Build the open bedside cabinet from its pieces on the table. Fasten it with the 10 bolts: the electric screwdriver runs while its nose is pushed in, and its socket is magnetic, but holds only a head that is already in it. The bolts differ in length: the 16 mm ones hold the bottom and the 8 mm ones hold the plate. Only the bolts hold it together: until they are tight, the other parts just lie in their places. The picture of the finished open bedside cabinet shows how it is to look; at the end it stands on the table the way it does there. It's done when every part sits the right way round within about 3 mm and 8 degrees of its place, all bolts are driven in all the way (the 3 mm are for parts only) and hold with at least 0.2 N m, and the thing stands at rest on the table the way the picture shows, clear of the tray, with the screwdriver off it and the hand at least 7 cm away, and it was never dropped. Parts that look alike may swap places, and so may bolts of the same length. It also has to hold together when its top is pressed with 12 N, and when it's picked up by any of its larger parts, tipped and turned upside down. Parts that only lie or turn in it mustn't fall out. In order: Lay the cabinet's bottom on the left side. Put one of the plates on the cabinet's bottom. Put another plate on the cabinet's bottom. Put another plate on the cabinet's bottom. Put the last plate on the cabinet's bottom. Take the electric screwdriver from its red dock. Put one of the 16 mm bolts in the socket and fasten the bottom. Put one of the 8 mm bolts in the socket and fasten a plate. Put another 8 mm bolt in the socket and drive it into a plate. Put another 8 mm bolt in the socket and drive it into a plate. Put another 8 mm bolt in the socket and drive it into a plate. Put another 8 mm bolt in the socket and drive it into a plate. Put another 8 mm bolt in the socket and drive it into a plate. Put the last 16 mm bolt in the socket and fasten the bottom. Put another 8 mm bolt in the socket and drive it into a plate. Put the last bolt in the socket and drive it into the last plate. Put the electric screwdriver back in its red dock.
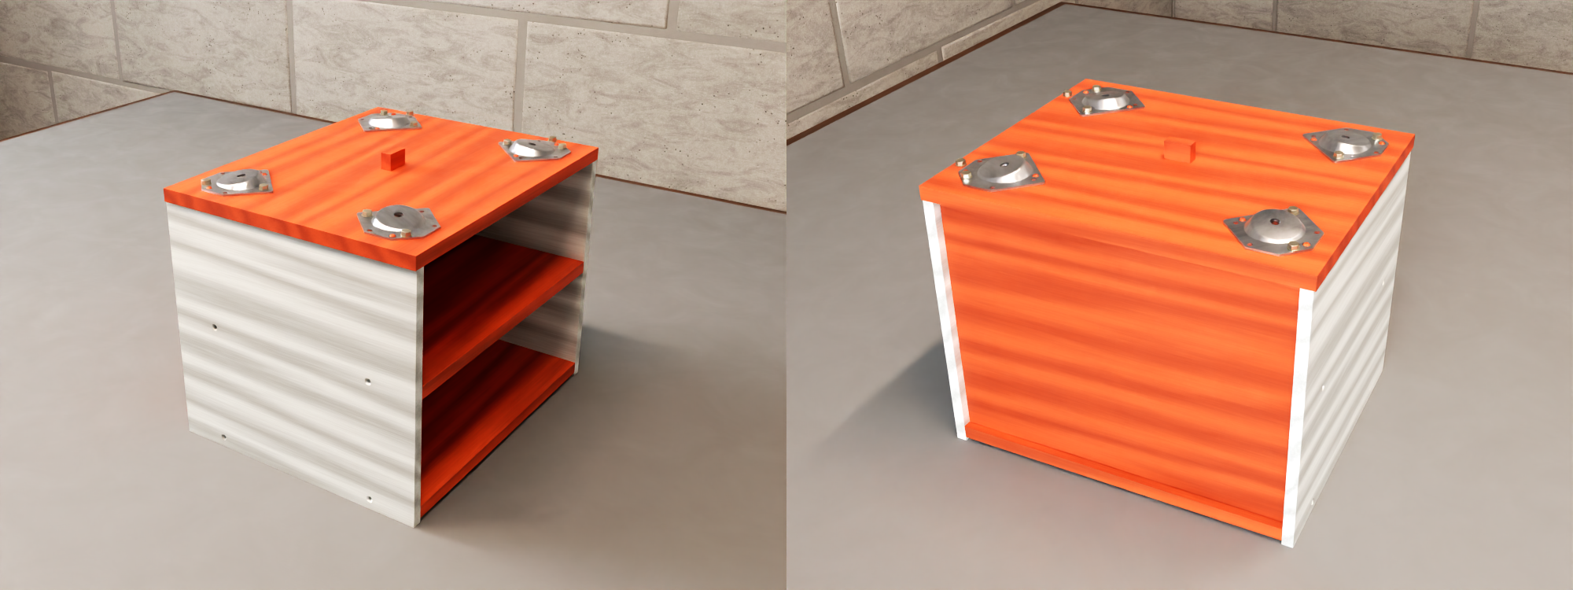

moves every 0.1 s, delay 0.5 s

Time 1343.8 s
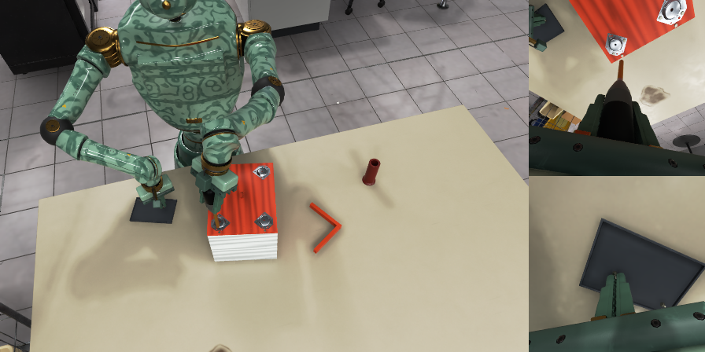C555 R406802432501600499416501446002e340724451 L463713380480595476576499435036e500689453

R519462499498476487500 L502497551495516523500
R522461498497472485500 L504496550494516524500
R522462498496470484500 L504495550493516525500
R522463499494470484500 L505494549492515525500
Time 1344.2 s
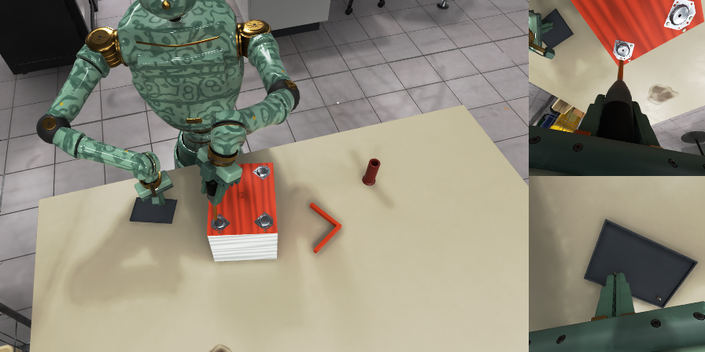C555 R407794432504600500419503441002e338719450 L464713391465590475569507428036e517697456

R521464500492471483500 L505495549492513523500
R522464501491472484500 L502500544493510518500
R523462500489474484500 L494507534496507511500e507529526
R523462499490478486500 L488512522498504505500
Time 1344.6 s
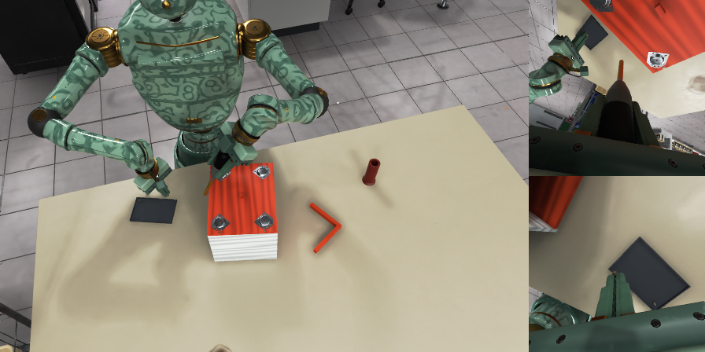C555 R416778431524597501451513414002e335713451 L466712412432570478547518413036e537715469

R520467498493485491500 L485514511
R517475499496492495500 L488511503
R514482499498497497500 L494505500
R510488500499499499500
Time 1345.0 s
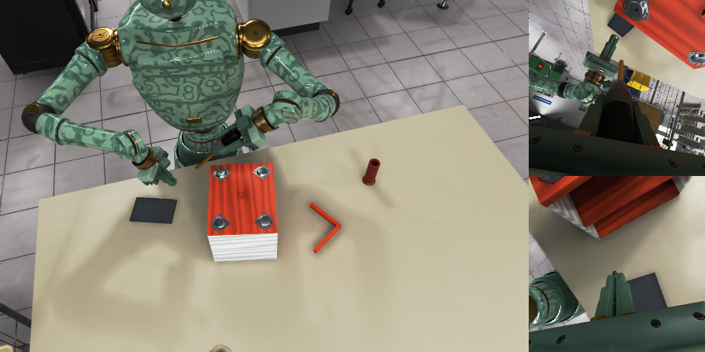C555 R425762431546589503493507400002e332710452 L466713430414548483529518406036e545730484

R505493501
hold
hold
hold
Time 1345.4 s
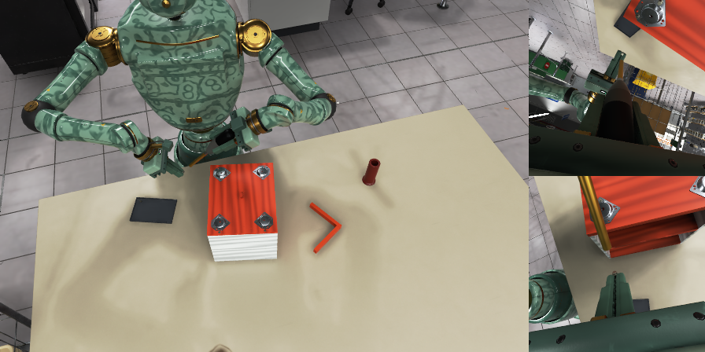C555 R433750430554584505509500400002e335707450 L462718432413546484527518405036e543734485

hold
L500499501500500501500
hold
hold
hold
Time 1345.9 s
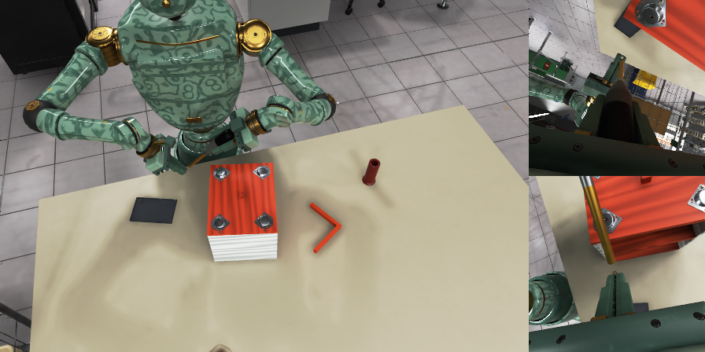C555 R434749430554584504509499400002e337706449 L461718432413546484527518405036e543734485

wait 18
R501498500
R503494500
R504492500
R505492500
R506491501
R508490502
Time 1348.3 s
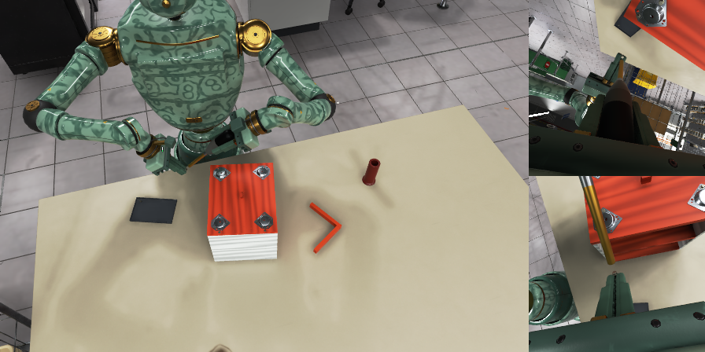C555 R434749430554584504509500400002e337706449 L461718432412546484527518405036e543735485

R507491502
hold
R503496501
hold
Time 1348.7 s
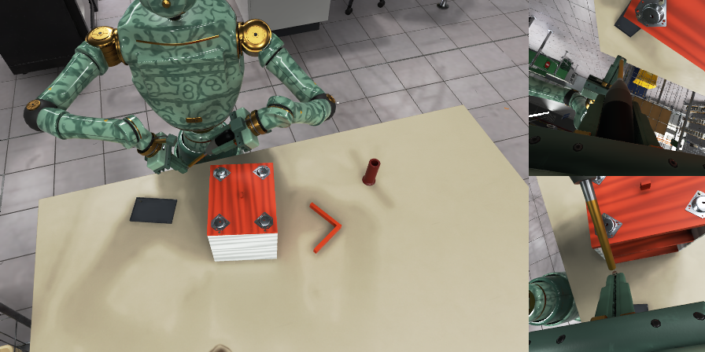C555 R436746430554584504509500400002e339704448 L461718432412546484527518405036e543735485

R501499501
R498501501 L498501501
R497502501
R497502502
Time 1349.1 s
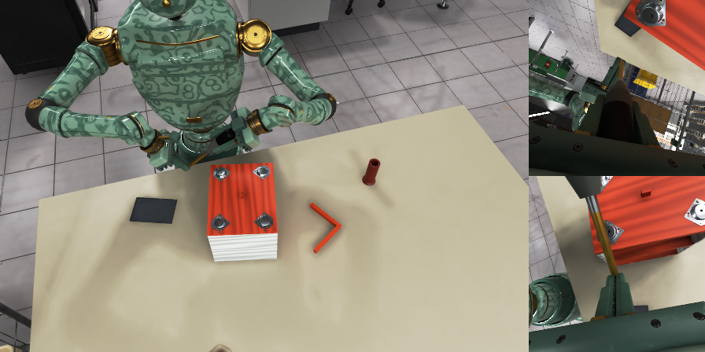C555 R438744430553585504508500400002e340703447 L462718432412545484527519405036e544734485

R499501503
hold
hold
hold
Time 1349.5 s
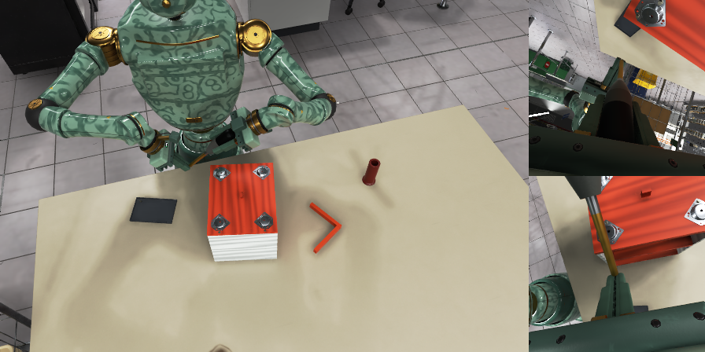C555 R438744430553585504509499400001e340704448 L462718432412546484527519405036e544735485

hold
hold
hold
hold
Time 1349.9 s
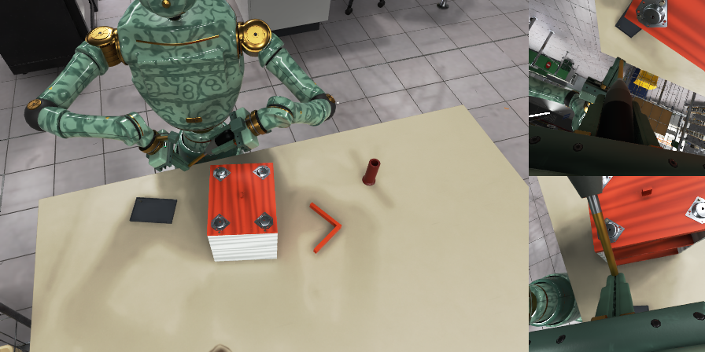C555 R437745431554584504508499400001e339704448 L461718432412546485526519405036e543735485

hold
hold
hold
hold
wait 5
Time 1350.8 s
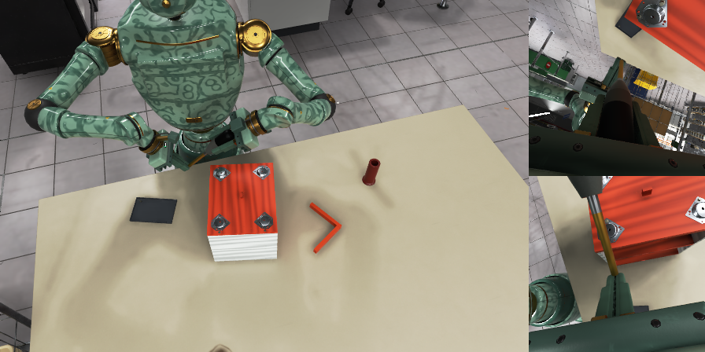C555 R437745431554584504509499400001e339704448 L461718432412546485526519405036e543735485

R500499500
R500500499500500500514
R500500499500500500513
R499500500
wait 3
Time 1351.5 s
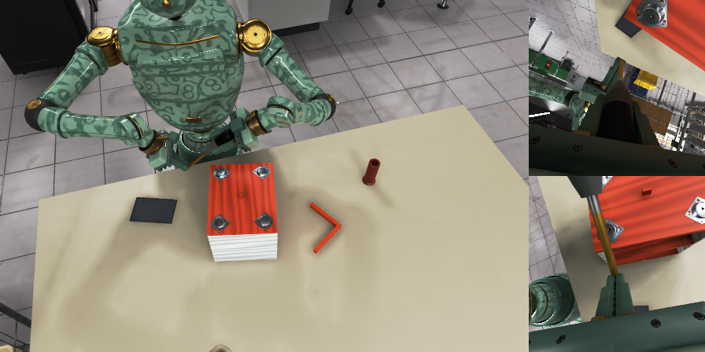C555 R437745431554584504509500400015e339704448 L462718432412546484527519405036e543735485

R500499500
hold
hold
hold
hold
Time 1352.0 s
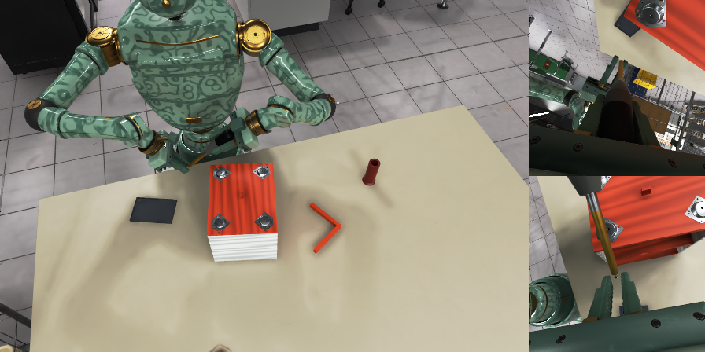C555 R437745430554584504509500400014e339704448 L462718432412546484527519405036e543735485

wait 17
R495497501
R485492501
R475498503502504502500 L503495501
R466513506506511507500 L508488501
R461527507509517511500 L516485502501499496500
R460534506511522513500 L524486503503497488500
R459539506511526515500 L529489504504495482500
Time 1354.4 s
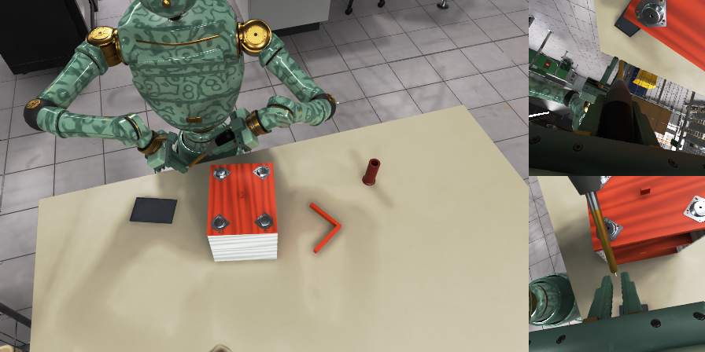C555 R434743430554584504508499400014e337703449 L462718432412546484527519405036e543735485

R460539507509528516500 L531495504504494479500
R459539508508530517500 L531499504505493477500
R459537510507529516500 L530500505505493477500
R459536510505528515500 L530500505504493476500
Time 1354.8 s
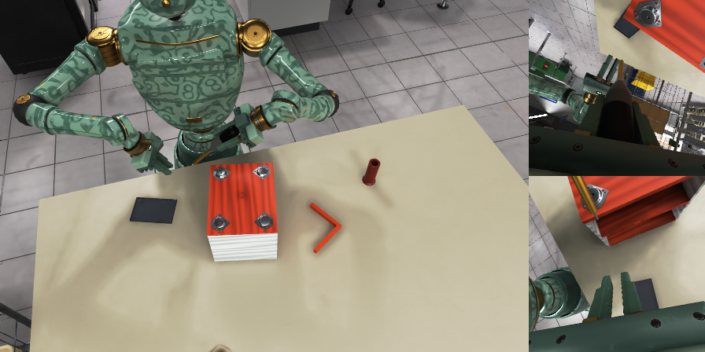C555 R418753432542591503484511402014e328704454 L468713432417553484530518406036e548727485

R460536511503527515500 L532500505503492476500
R464534510501523513500 L532501505503492478500
R471532507500516509500 L531504505503494482500
R480528505500509505500 L523508505502496488500
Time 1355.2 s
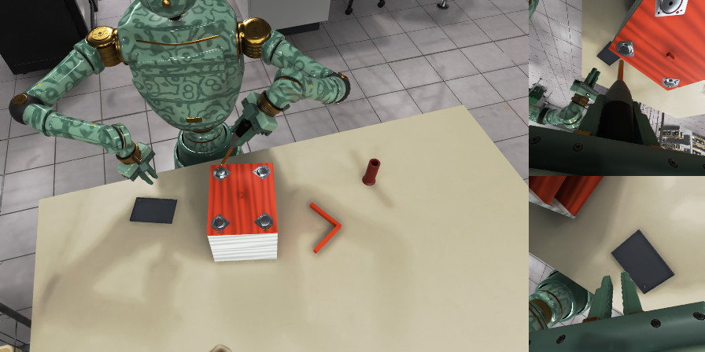C555 R401770436521598501442513420014e322707458 L481712434440578481544513411036e553711485

R490523503 L513511503501498494500
R497514502 L505509502
R499506501
L500500501
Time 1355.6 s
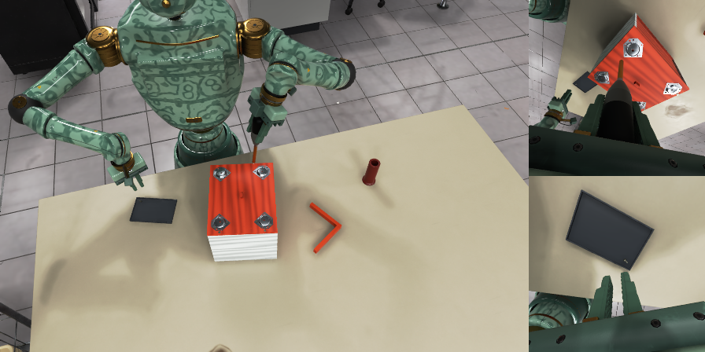C555 R386785439503600500417502444014e318712462 L494713437470593481556501417036e555700487

hold
hold
hold
hold
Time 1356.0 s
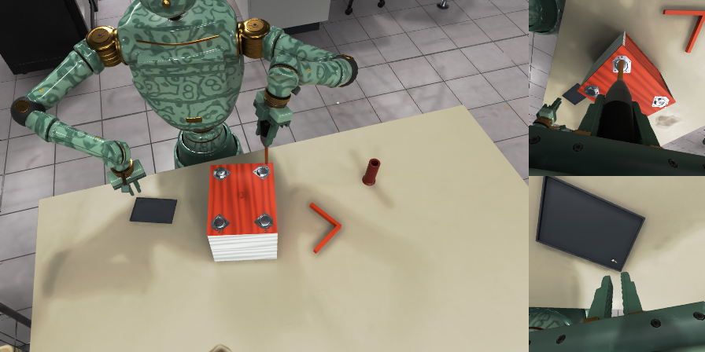C555 R383792440501600500415501447014e318715463 L497716437475595481557499418036e556700489

hold
hold
hold
hold
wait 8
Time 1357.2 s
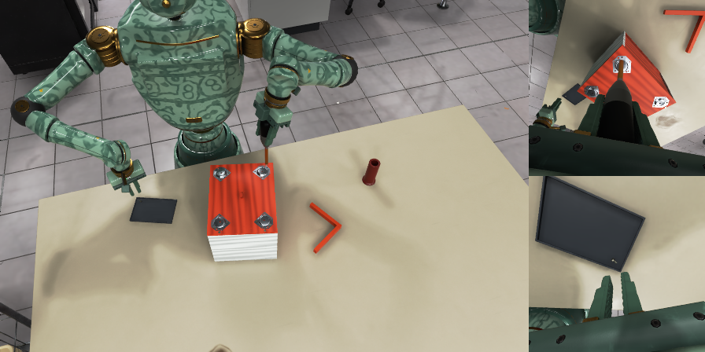C555 R383792440501600500415501447014e318715463 L497717437475595481557499418036e556700489

hold
hold
hold
hold
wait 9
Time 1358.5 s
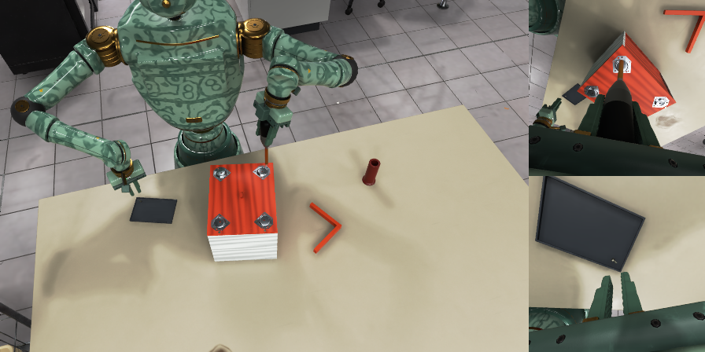C555 R383792440501600500415501447014e318715463 L497717437475595481557499418036e556700489

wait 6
R500500501500501501503
R503505497 L500501501
R507512490500501500496 L500506501
R508517487500502500500 L500509500
R508519488499502500500 L500509500e500509500
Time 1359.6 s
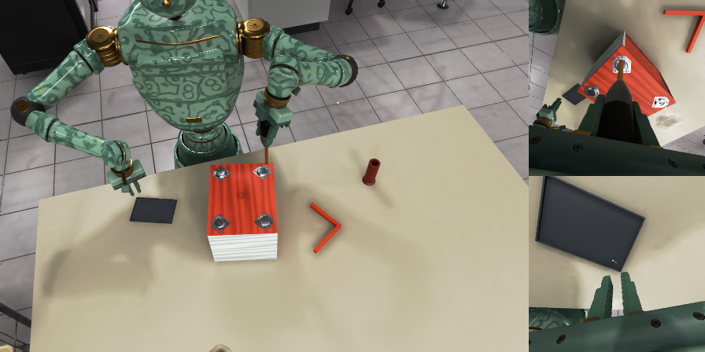C555 R383792440501600500415501447014e318715463 L497717437475595481557499418036e556700489

R505516493 L500505501
R502511497
R500506500
hold
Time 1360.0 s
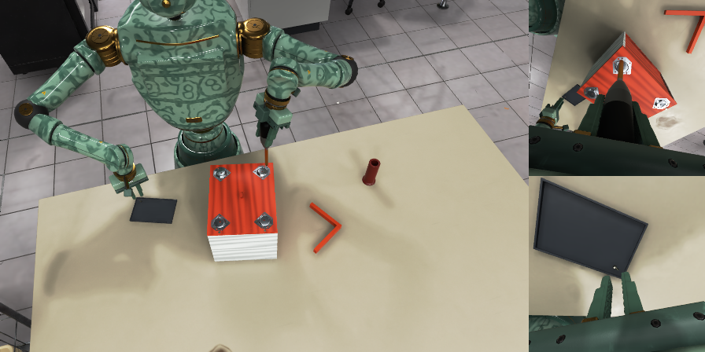C555 R386797436500600500414500449013e322718460 L497719437475595481557499418036e556702489

R500500500 L500501500500500500500
hold
hold
hold
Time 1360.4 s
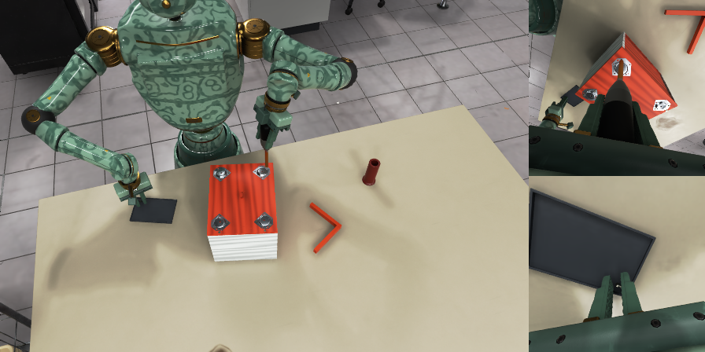C555 R387802435500600499414500449013e324721459 L497720437475595481557499418036e556703489

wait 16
L500500501
hold
L501500501
L501500500
hold
L499499500
hold
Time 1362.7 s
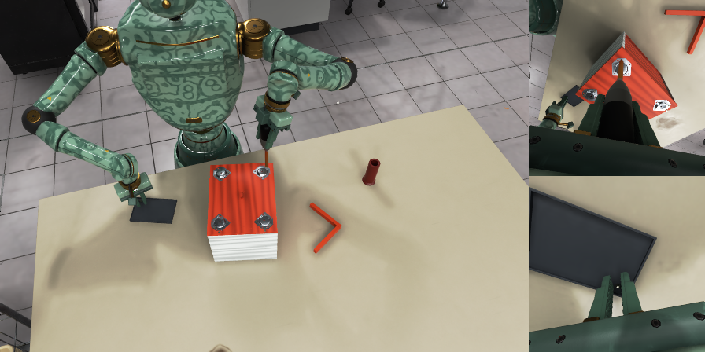C555 R387802434501600499414500449013e324721459 L497720437475595481557499418036e556703489

hold
L499500502
hold
L500499502
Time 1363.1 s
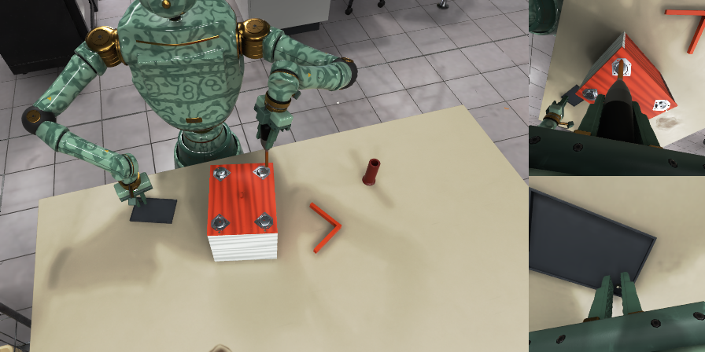C555 R387802434501600499414500449013e324721459 L497720437474595481557499418036e556703489

L502499501
L502500500
L501499499
L500499499
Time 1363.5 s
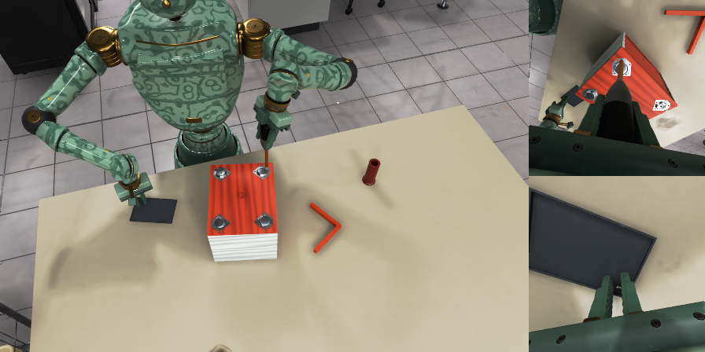C555 R387802434501600499414500449013e324721459 L497720438475595481557498418036e556703489

L499499499
L498499499
L499500500
L500500501
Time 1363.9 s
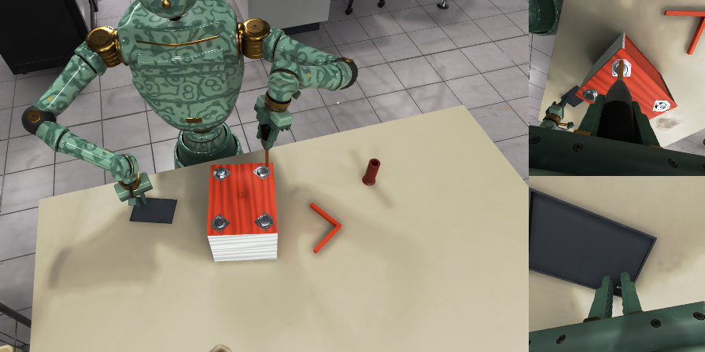C555 R387802434501600499414500449013e324721459 L498721438475595481557499418036e557703489

L500500502
hold
hold
hold
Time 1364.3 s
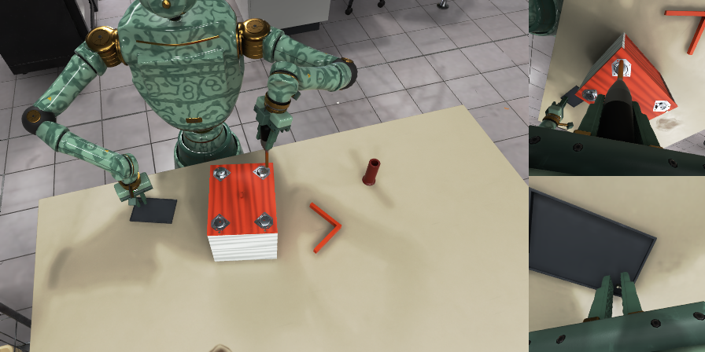C555 R387802434501600499414500449013e324721459 L497721437475595482557499418036e556703489

hold
Le505480509
hold
L500501501
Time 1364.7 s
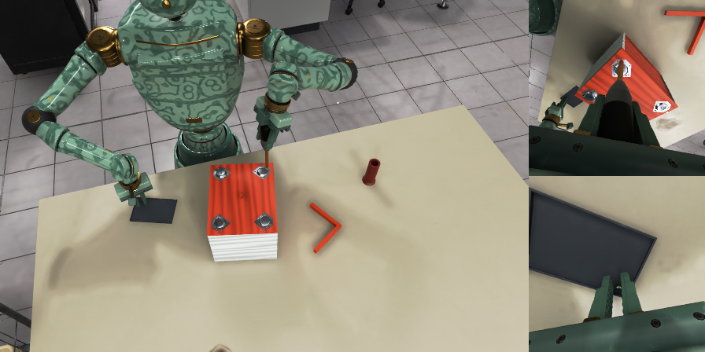C555 R387802434501600499414500449013e324721459 L497721438475595481557499418036e556704489

L500504500
L500505500
L500505500
hold
hold
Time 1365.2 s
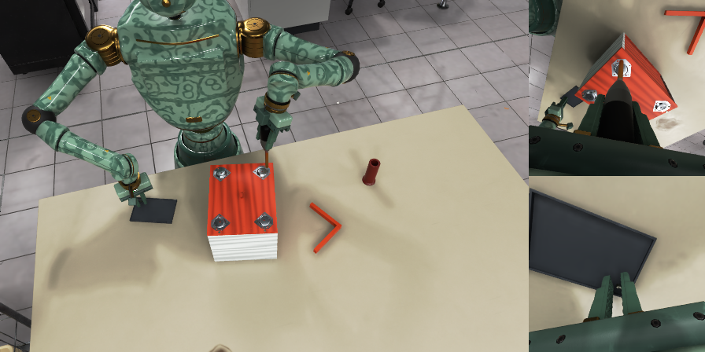C555 R387802435501600499414500449013e324721460 L497721438475595481557499418036e558699492

hold
hold
hold
hold
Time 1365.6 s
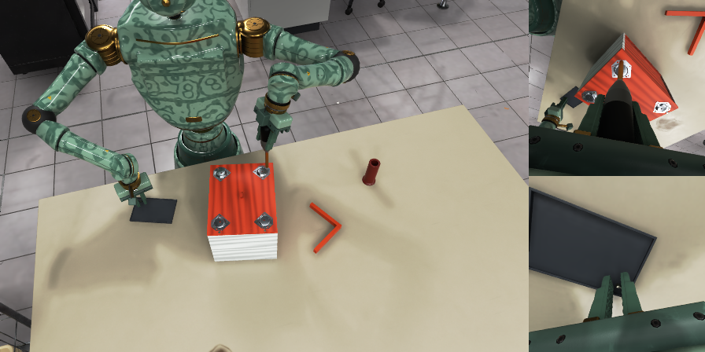C555 R387802435501600499414500449013e324721460 L497722438475595481557499418036e558699492

hold
R500500500500500500496 L500503500
hold
R500500500500500500497 L500504500
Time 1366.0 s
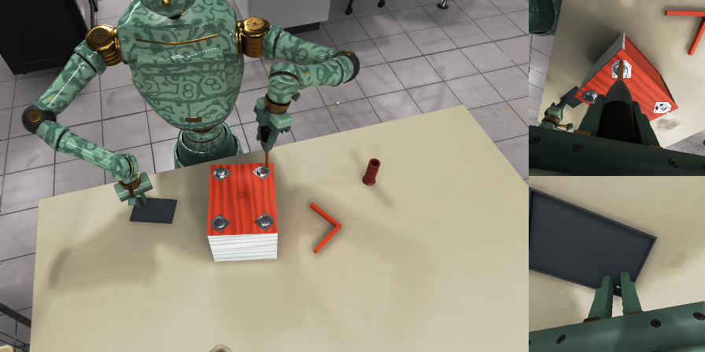C555 R387802435501600499414500449013e324721460 L497722438475595481557499418036e558699492

hold
hold
hold
L500504500
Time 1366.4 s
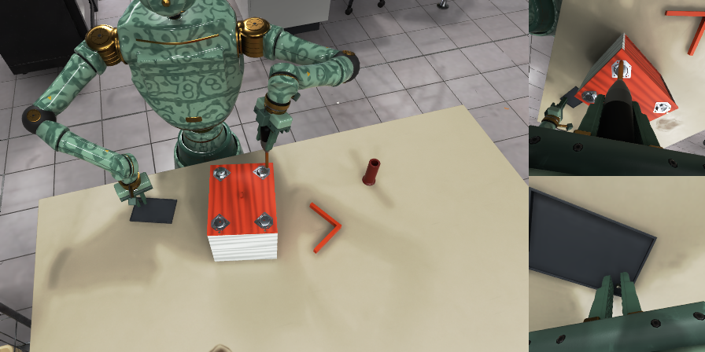C555 R387802434501600499414500449008e324721460 L497722438475595481557499418036e558699492

hold
hold
hold
L500504500
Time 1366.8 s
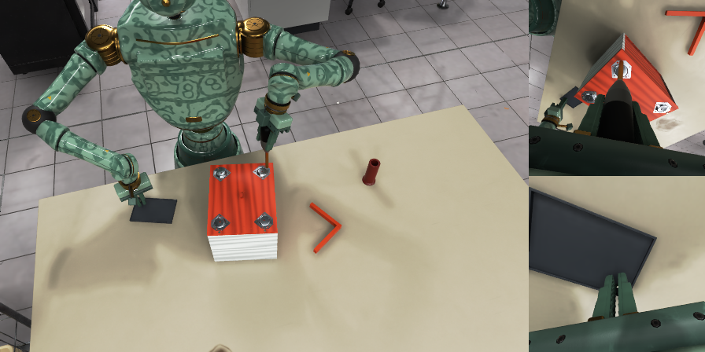C555 R387802435501600499414500449006e324721460 L497723438475595481557499418036e558699492

hold
hold
hold
L500504500
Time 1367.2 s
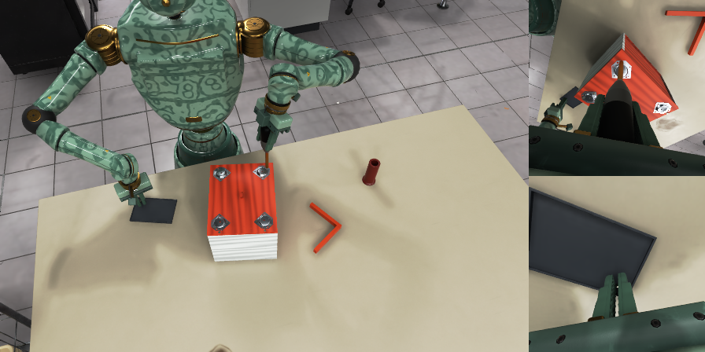C555 R387802435501600499414500449006e324721460 L497723438475595481557499418036e558700492

hold
hold
L500504500
hold
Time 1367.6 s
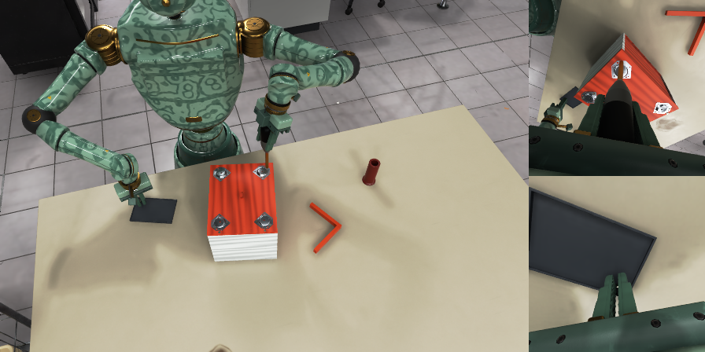C555 R387802435501600499414500449006e324721460 L497723438475595481557499418036e558700492

hold
hold
hold
L500505499
